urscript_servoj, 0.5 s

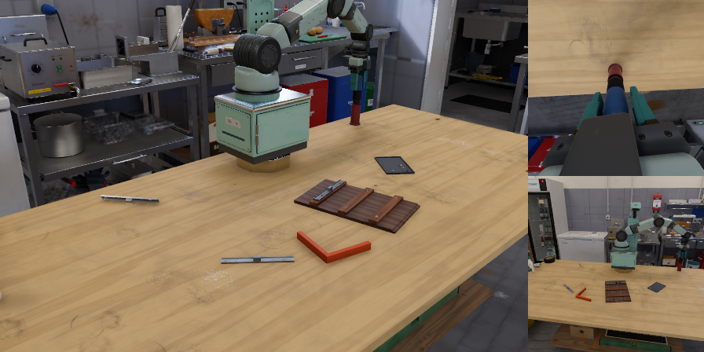R joints -92 62 13 60 -13 60 97, -83 600 167, 0 0 -100, 13 -99 0, 50. Camera 1220 -1065 647, -69 60 -40, 66 75 0
servoj([-1.5992, 1.0740, 0.2205, 1.0457, -0.2205, 1.0497, 1.6882])
rq_move(119)

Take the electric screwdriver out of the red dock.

servoj([-1.6000, 1.0826, 0.2184, 1.0473, -0.2212, 1.0371, 1.6891])
rq_move(227)
